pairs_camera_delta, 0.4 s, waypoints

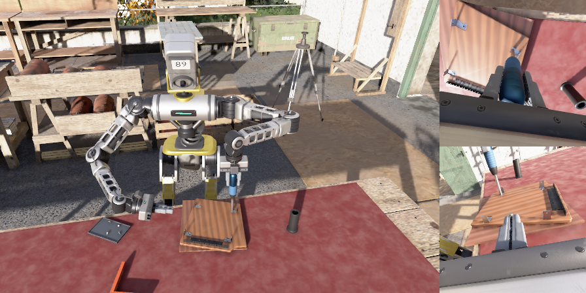R -208 267 1309, 98 15 13, 3 53 -85, 2. L 56 150 1305, 0 84 54, 100 -2 4, 32. Base. Camera 1005, 0 -85 -53

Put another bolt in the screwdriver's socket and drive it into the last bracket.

R: position x=+0 y=+0 z=+0 grip=-1 | L: position x=+0 y=-5 z=-3 rotation rx=+0.0 ry=-0.1 rz=-0.3 grip=-10 | base forward=+0 left=+0 turn_left=+0.0
